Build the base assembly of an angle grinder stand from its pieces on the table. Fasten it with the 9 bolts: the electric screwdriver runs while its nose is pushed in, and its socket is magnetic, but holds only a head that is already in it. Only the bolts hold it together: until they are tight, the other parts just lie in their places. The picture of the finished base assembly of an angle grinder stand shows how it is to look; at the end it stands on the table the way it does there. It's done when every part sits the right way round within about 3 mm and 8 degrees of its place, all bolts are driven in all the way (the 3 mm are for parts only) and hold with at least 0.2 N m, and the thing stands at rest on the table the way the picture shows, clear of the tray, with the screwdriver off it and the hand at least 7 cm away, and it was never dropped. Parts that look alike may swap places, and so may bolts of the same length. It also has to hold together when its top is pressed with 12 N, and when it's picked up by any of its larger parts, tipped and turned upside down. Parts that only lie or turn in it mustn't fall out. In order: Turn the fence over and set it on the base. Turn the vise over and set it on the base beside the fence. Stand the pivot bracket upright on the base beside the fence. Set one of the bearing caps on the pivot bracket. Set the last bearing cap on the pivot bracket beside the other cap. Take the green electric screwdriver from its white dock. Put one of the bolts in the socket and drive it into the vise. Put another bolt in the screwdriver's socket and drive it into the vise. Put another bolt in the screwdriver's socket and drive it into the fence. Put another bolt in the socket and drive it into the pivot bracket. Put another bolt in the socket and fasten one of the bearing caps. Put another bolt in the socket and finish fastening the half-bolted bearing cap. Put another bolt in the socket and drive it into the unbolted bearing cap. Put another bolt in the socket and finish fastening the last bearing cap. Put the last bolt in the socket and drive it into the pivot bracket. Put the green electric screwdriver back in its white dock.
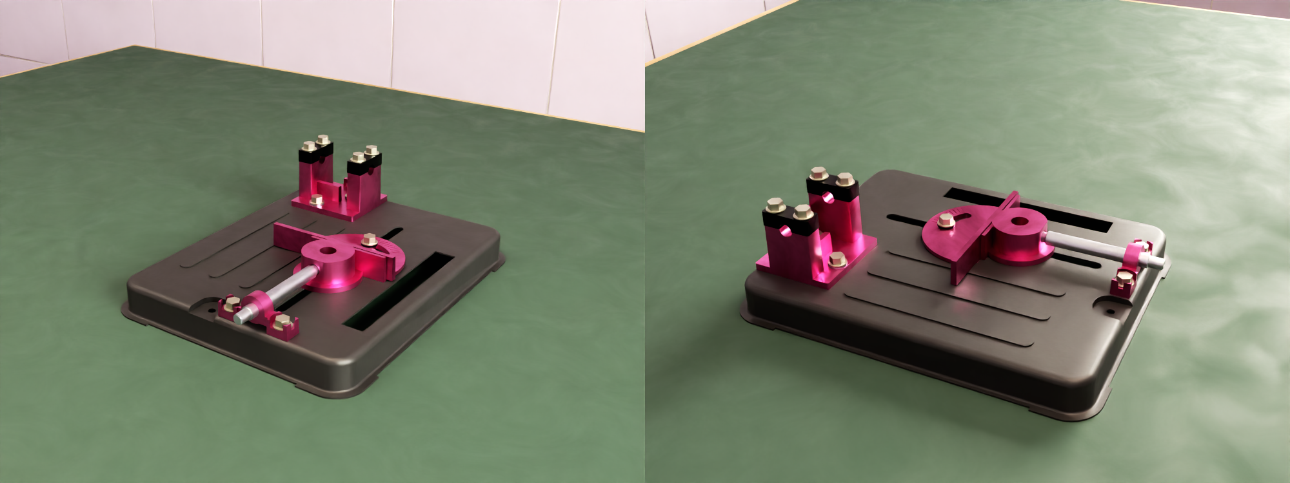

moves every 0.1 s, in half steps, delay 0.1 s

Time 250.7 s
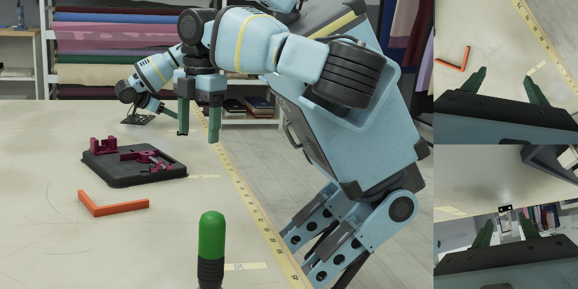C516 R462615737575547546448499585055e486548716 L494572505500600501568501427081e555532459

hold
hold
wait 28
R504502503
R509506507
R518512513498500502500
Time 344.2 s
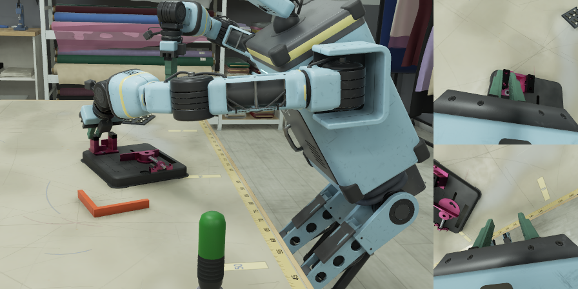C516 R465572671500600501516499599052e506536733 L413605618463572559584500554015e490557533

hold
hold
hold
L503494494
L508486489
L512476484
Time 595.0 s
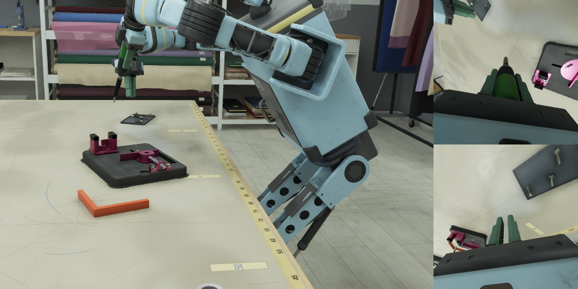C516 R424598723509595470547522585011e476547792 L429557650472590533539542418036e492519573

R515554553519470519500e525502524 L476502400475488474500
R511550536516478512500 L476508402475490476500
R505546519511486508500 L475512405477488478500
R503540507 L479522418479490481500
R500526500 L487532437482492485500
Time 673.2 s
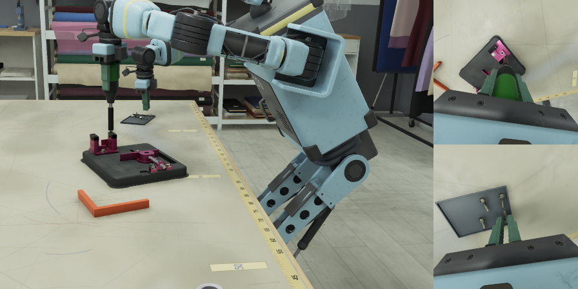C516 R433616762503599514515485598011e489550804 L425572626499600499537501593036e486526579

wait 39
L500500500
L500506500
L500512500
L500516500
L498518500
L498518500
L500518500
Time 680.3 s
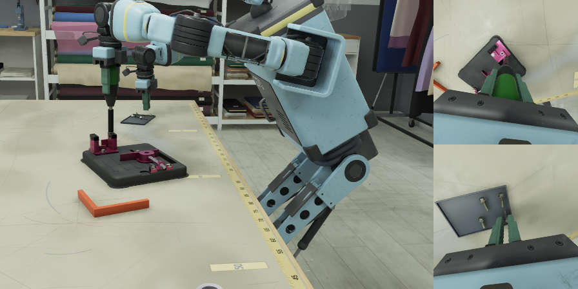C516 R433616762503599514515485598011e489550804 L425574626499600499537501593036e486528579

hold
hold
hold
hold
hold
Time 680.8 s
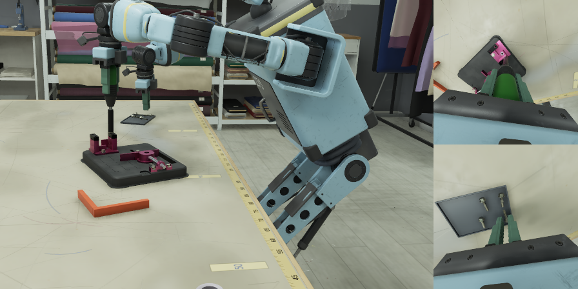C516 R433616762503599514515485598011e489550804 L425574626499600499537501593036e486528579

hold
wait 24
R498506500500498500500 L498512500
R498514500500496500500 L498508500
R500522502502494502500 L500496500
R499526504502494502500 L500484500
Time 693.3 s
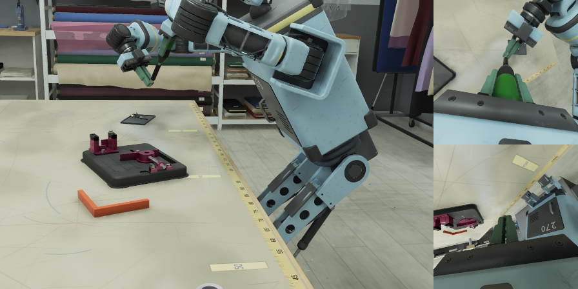C516 R445580700558570458566489574005e466549779 L458550684464581546543471585036e487518583

L497504504
L497502504500502502500
R500500500 L498500502495510505500
L500500500490522513500
L500500500482542524500
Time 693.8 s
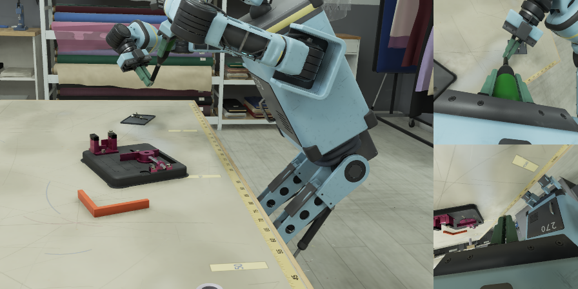C516 R445580700558570459567488574005e466549779 L457551684464581546549474583036e487519583

L500500500473562534500
L500500500470570540500e502496498
L500500500470570540500
L500498500470570540500
L500498500468572540500
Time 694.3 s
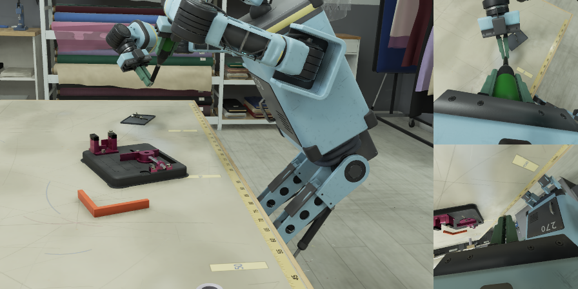C516 R445580700558570458566489574005e466549779 L457551684464581546589515543036e487519583

L498498500468572540500
L498498500470570540500e502496498
Re500492500 L498500500470572540500
L500498500470572542500
L500498500468570542500
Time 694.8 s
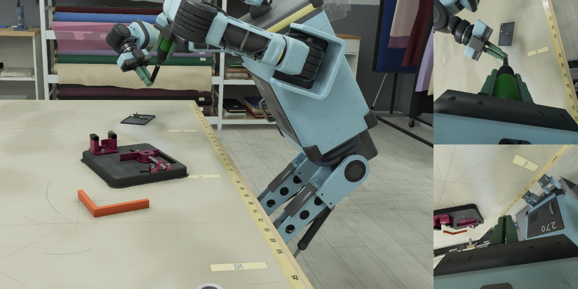C516 R445580700558570458567489574005e466549779 L457551684465581547581552471036e487518583

L500498500468568540500
L498498500480546525500
L498500500492518511500
hold
hold
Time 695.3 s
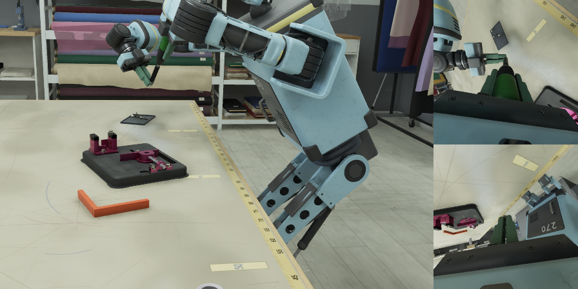C516 R445580700558570458567489574005e466548779 L457552685465581547547558434036e487519583

L500498500
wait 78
R502502500500500500514
R502502500500500500506
hold
hold
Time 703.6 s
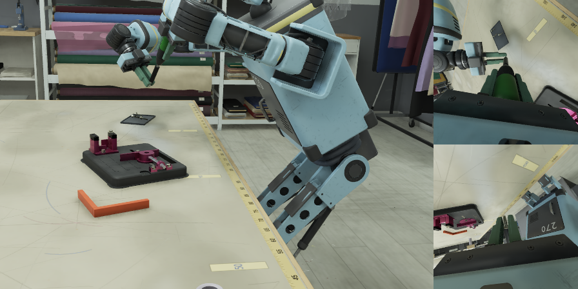C516 R445580700558570458567488574011e466549779 L457552685464581546547559434036e487519583

R498498500
R495494503
R491488507
R484482514497496504500 L500496498500502500500
R481480519495490507500 L499496496
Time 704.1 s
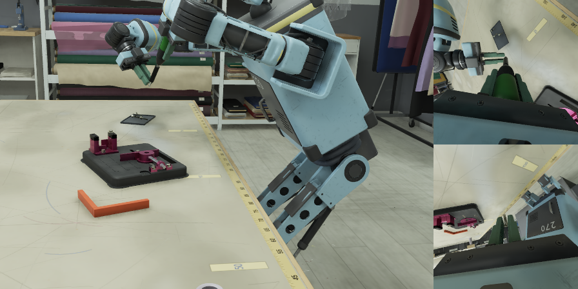C516 R443578701558570458566489574011e466548779 L457552685464581546547558434036e487519583

R480488523490480517500 L491496480496500497500
R484496526482470524500 L483498463493500493500
R490508527477460531500 L476500442487500490500
R494520527474452537500 L468506425484498488500
R496524528474446539500 L460508415482498485500
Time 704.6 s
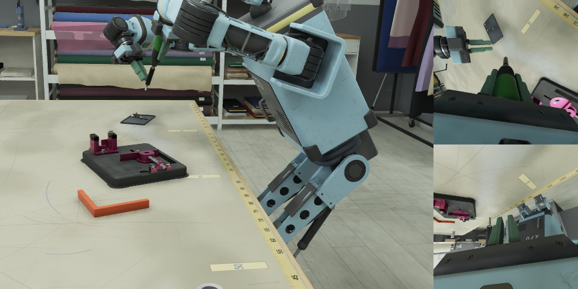C516 R439578708553576462544514589011e467548780 L452552675469586540550551430036e488519580

R496524530474444537500 L454510411480500485500
R494524529477444535500e512504516 L456512411478500485500e508496485
R494522529477442535500 L459514407478500485500
R494520529479442535500 L459508409480500485500
R496522530479442533500 L458508411480500485500
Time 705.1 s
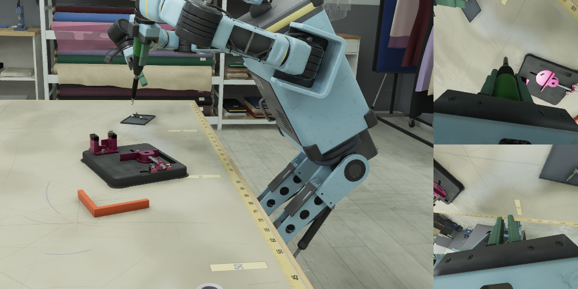C516 R438584716544584469484541590011e470550784 L441555650483596523556528422036e490520574

R496524530481440532500 L458506411480500485500
R494524529483438532500 L458508411478500485500
R494522527484438530500 L463512420480500487500
R496522528486438528500e514500518 L469516433483498490500
R498522530488436529500 L478522454489498492500e495504507
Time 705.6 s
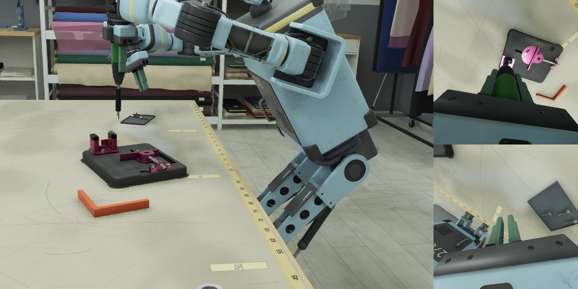C516 R436590724534591476428542556011e473553788 L430559627497600505558506419036e489521576

R498520530488436527500 L488526474492500497500
R498522530488434525500 L494522487
R498526528490434525500 L499520496
R496522530492434525500
R496520530495434523500 L502500500
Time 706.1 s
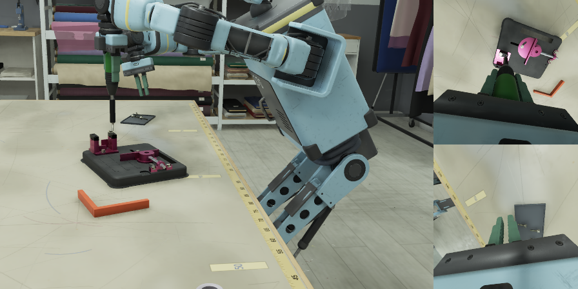C516 R435597732523596484403523498011e478554793 L427565621500600500559500419036e489523576

R496520530495432521500
R496522528497432520500
R496520528499432518500
R496520528499430518500
R496520528502432516500
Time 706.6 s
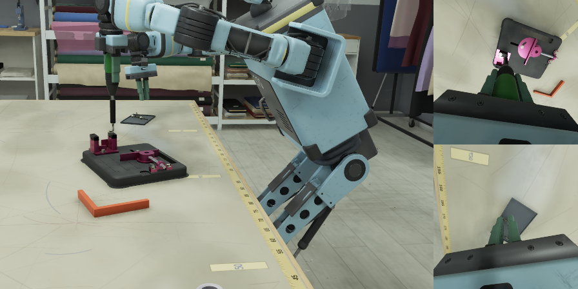C516 R434602740513599492421505439011e482555797 L427565621500600500559500419036e489523576

R498522530504432515500
R498526526504438513500
R499530522505448511500
R500536514503464508500e511500510
R499536508501478504500
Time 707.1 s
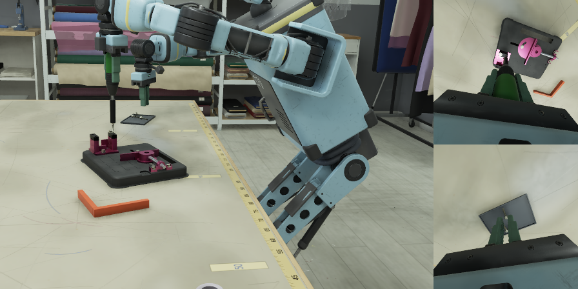C516 R433610747503600499466500406011e487556801 L427565621499600500559500419036e489523576

R499528504
R500520500
R502512500
hold
hold
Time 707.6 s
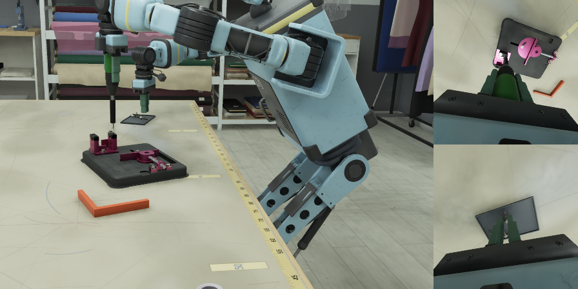C516 R433616748502600500472500404011e487557801 L427565621499600500559500419036e489523576

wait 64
L500500500
L502504500
L504506501
L502508500
L500508500
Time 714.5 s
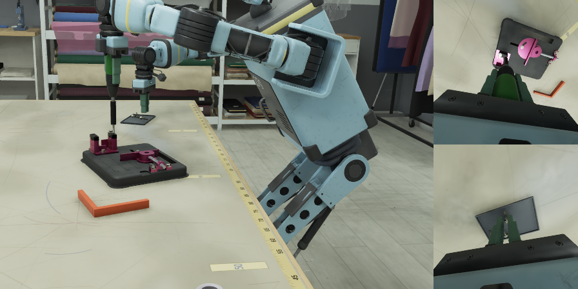C516 R433616747502600500472500404011e487557801 L428566621499600500559500419036e489524575

hold
L500500500
hold
L500500498
L502500498
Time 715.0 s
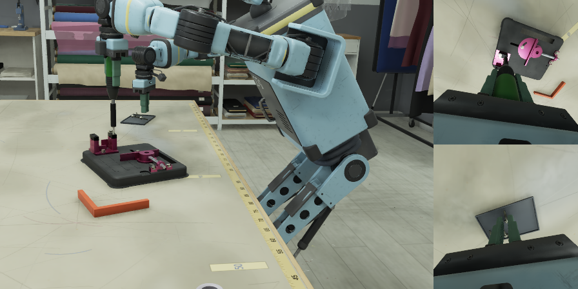C516 R433616747502600500472500404011e487557801 L428568621500600500559500419036e489525575

L504500501
L502498502
L500498502
L498500502
L498500502
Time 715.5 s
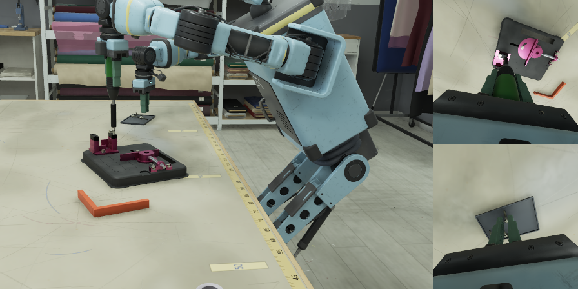C516 R433616747502600500472500404011e487557801 L428568621499600500559500419036e489525575

L498500500
hold
L500500498
L502502498
L502506500
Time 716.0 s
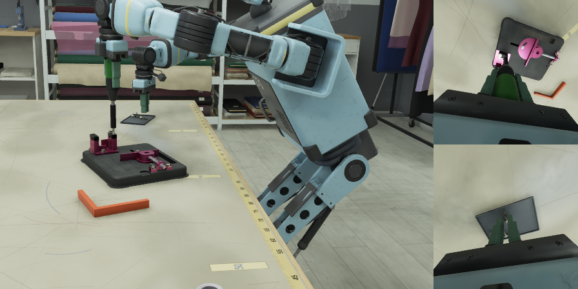C516 R433616748502600500472500404011e487557801 L428569621500600500559500419036e488525575

L502508500
L500508500
L500508500
L500510500
L500510500
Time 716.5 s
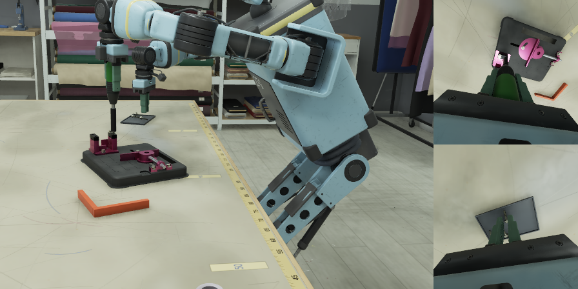C516 R433616747502600500472500404011e487557801 L428572621500600500559500419036e488526574

L500498500
hold
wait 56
L500500500
L500504500
L500510500
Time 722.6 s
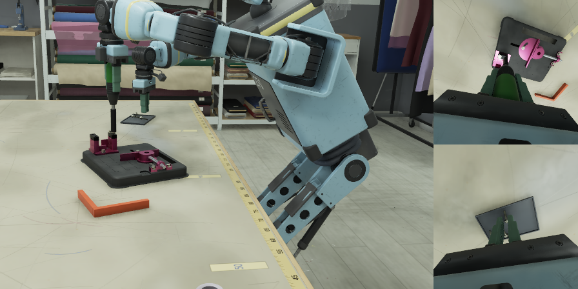C516 R433616747502600500472500404011e487557801 L428572621500600500559500419036e488527574

L500514500
L500516500
L500516500
L498516500
hold
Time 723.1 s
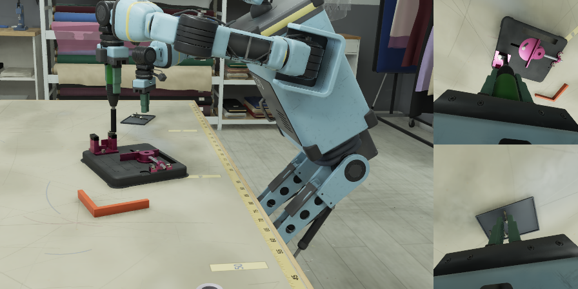C516 R433616748502600500472500404011e487557801 L428573621499600500559500419036e488527574

L498518498
hold
hold
hold
hold
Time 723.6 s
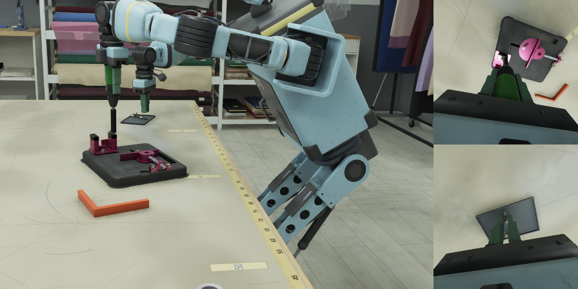C516 R433616748502600500472500404011e487557801 L428573621499600500559501419036e488528574

L500518500
hold
hold
hold
hold
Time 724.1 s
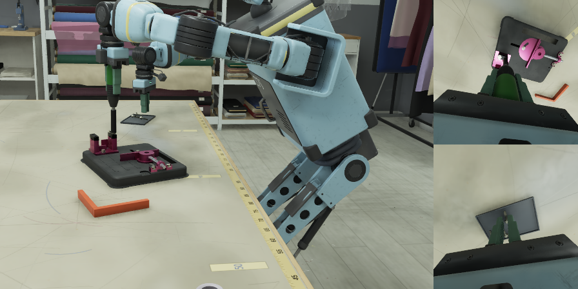C516 R433616748502600500472500404011e487557801 L428573621499600500559500419036e488528574

hold
L500516500
hold
L500516498
hold
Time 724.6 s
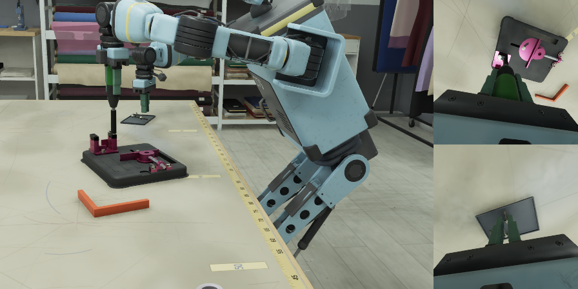C516 R433616748502600500472500404011e487557801 L428574621499600500559500419036e488528574

L500516498
L498516500
L498518500
hold
hold
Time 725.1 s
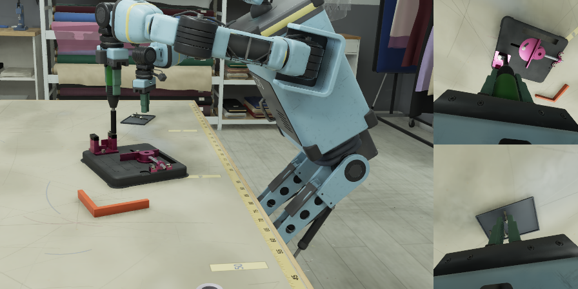C516 R433616748502600500472500404011e487557801 L428574621499600500559500419036e488528574

hold
hold
hold
hold
hold
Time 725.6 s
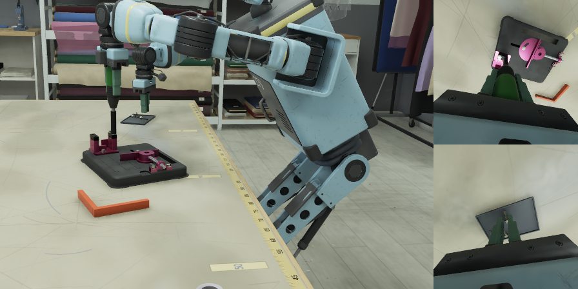C516 R433616748502600500472500404011e487557801 L428574621499600500559500419036e488528574

hold
hold
hold
hold
hold
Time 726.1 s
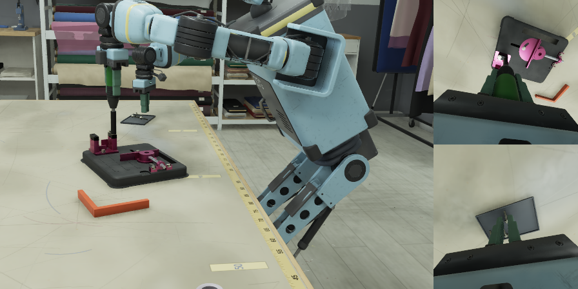C516 R433616748502600500472500404011e487557801 L428574621499600500559500419036e488528574

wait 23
R498502500
R498508500 L500510500
R498516500500498500500 L500504500
R500524502 L500494500
R499530504500498500500 L500484502
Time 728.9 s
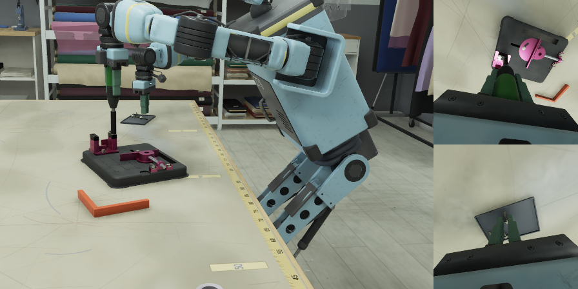C516 R433617747502600499472500404011e487558801 L428574621499600500559500419036e488528574

R500528502 L500470502
R500518500500498500500 L501452508
R502510500 L505444519500500500500
R500504500500500500503 L509446534500500498500
L512444554501500496500
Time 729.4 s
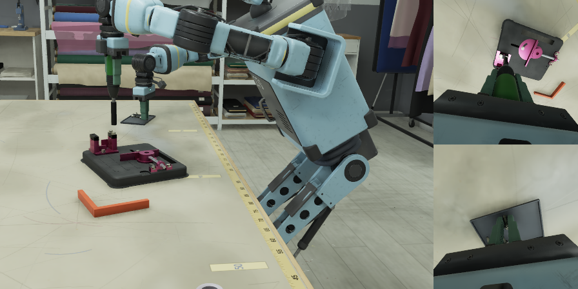C516 R433623748502600500474500403011e487559801 L428565623500600500559500419036e488524576

R500500500500500502486 L514446573501500494500
L512444583501500492500e488464569
R500500502500500500500 L512448583501500492500e493454574
L513456577501500494500
L513470566501500496500
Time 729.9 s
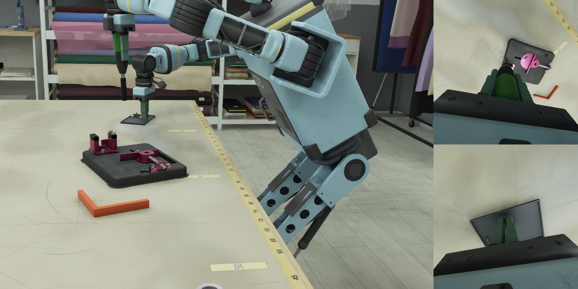C516 R433623748501600500474500404005e488559801 L431550642506600501559498419036e485514593

R500494500 L509488552503500496500
R501488496500500502500 L507504535
R500476486499498506500 L504516517
R500464470496494512500 L503516505
R503456450495490520500
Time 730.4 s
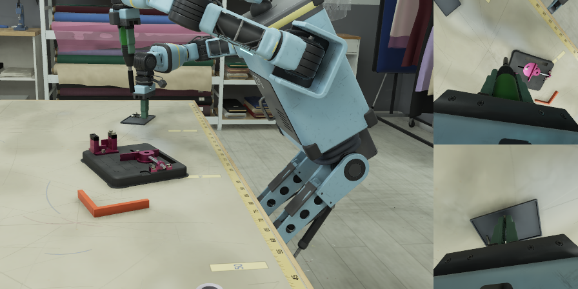C516 R433620747500600499474499403005e488558801 L434549655509600502559497419036e483513602

R506454432492488527500
R502456419491486533500 L500498500
R498460413491486535500
R499464407493486535500
R502468405495486536500
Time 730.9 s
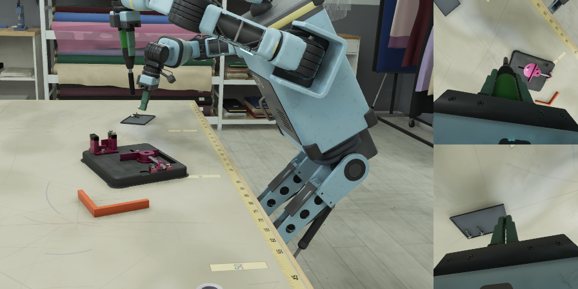C516 R433609728474596491487488402005e486558800 L434550655508600502559497419036e483514602

R500468403495486538500
R498468403495486538500e456516455
R500470405497486538500 Le504496503
R504472404498486540500
R506474404498488540500
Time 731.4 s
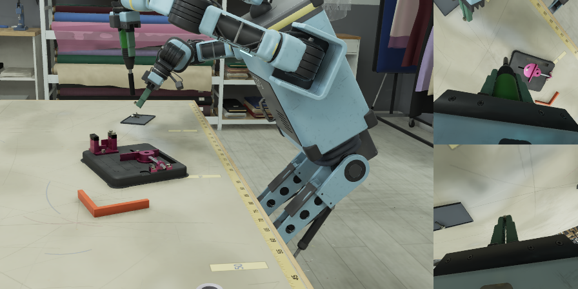C516 R433600702445581482506482402005e475563788 L434550655509600502559497419036e483514602

R507478408499488538500
R505480410501490538500
R503478409500492540500
R503478408500492540500
R507480410502492539500
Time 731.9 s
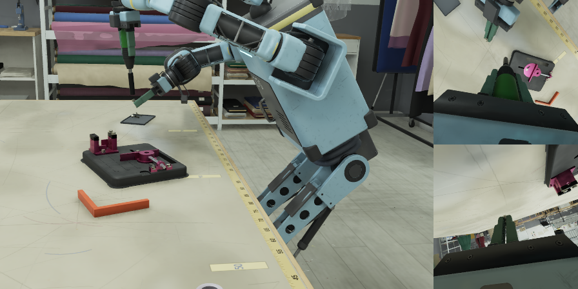C516 R434594676421556475522487403005e464570766 L434550655509600502559497419036e484513602

R510484419503494537500
R512486433501494533500
R507492452501496524500
R502496470502498516500
R502498484
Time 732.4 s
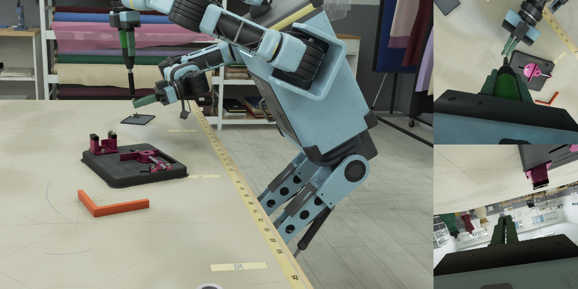C516 R436589656409529471530497405005e461574745 L434550654508600502559497419036e484513602

R501500496
hold
hold
hold
hold
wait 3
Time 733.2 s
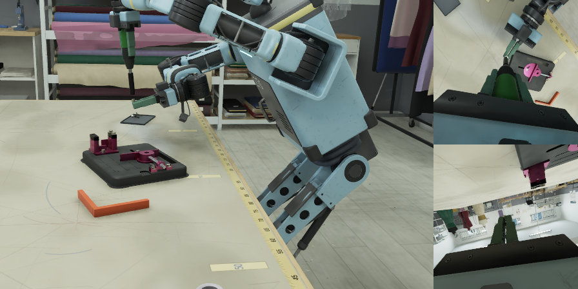C516 R436589654408526471530498405005e461575743 L434550655508600502559497419036e484513602

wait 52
L500500500498500500500
L499506504494500497500
L499510508492502497500
L499510508494502497500
R502498500 L500506502498500500500
L502504498
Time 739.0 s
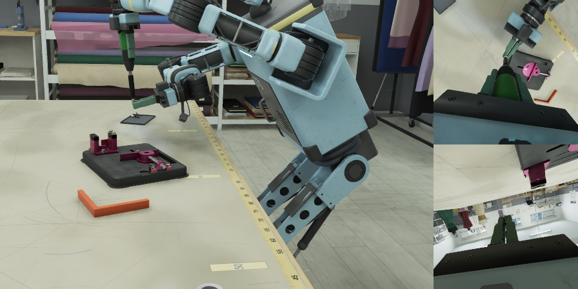C516 R436589655408526471530498405005e461575743 L433552656510599498558492419036e483514606

L502504498
R500500500 L500504500
L500502500500496500500
L502502500498482500500
L502500500496462501500
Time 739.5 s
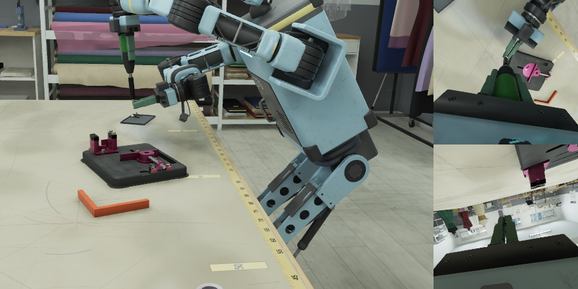C516 R436589655408527471530498405005e461575743 L434554655510599498559492420036e483515605

L502500500494438501500
L500500498492422503500
L500500498492414503500
L500500500492414503500e506484501
L500500500490412503500
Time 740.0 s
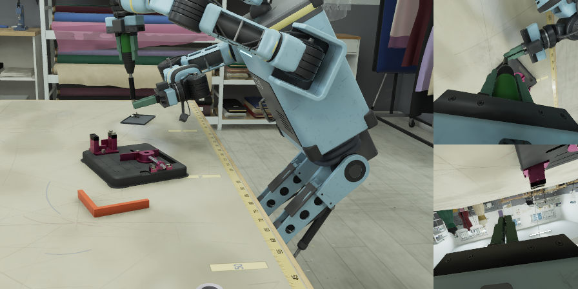C516 R436589655408527471530498405005e461575743 L434554655510599498594490467036e483513604

L502498502490412503500
L502498500489414505500
L502496500492414503500
L500496498492412503500
L500498498490412503500
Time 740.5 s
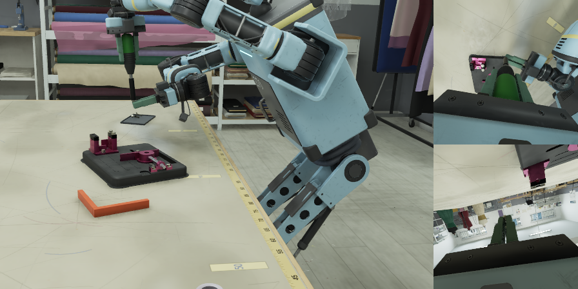C516 R436589655408526470530498405005e461574743 L434554656510599498588492547036e485510605

R500502500500500500500 L502498500490414503500e507482505
L502498500492424503500
L502498500496458501500
L500500500
hold
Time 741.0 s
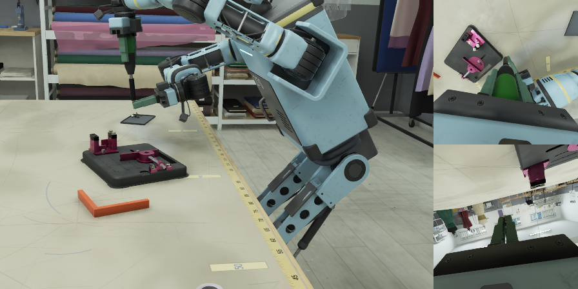C516 R437589654408526470530498405005e461574743 L434555655510599498538498592036e486507605

hold
R500498500 L500498500500498500500
hold
hold
hold
